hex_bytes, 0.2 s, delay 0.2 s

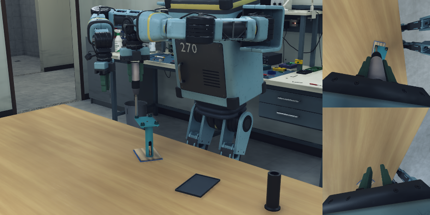R -248 418 1837, 0 100 0, 27 0 96, 24. L -106 344 1679, 1 100 -1, 97 0 25, 32. Base. Camera 650, 0 27 96, 100 1 0

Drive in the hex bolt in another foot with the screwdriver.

800800800800800800C817F37FB7F8800800800FFE800800800
